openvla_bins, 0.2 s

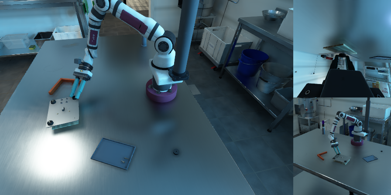R -360 -9 796, -27 94 -22, 95 22 -23, 22. Camera 588, 0 -73 -68

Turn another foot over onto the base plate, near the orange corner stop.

128 128 128 128 128 128 117
